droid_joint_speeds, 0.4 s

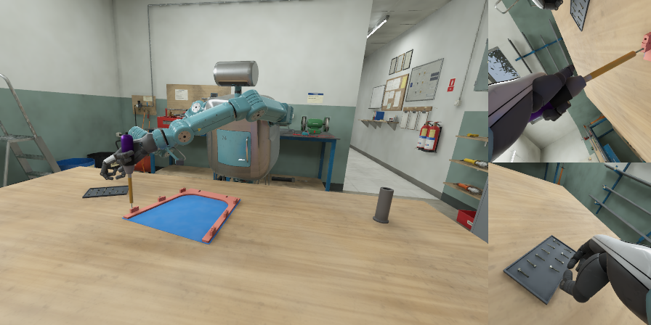R joints 37 36 -16 106 18 -84 65, 601 -331 32, 19 22 -96, 78 -63 1, 0, tips 17 37 106, 19 57 108, 6 43 74. L joints 114 -4 -132 50 149 5 -99, 787 -66 179, 93 -1 -36, 2 100 4, 0, tips 66 -95 79, 21 -31 76, 5 -28 62. Torso joints 192. Base. Camera 1193 523 353, -89 -39 -24, -41 91 4

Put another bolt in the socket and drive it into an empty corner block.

[0.00, 0.00, 0.00, 0.00, 0.00, 0.00, 0.00, 1.00, 0.000, 0.000, 0.000, 0.000, 0.000, 0.000, 0.000, 0.000, 0.000, -0.04, 0.00, 0.01, -0.02, -0.03, 0.02, 0.00, 1.00, 0.000, 0.000, 0.000, 0.000, 0.000, 0.000, 0.000, 0.000, 0.000, 0.000, 0.000, 0.000, 0.000]
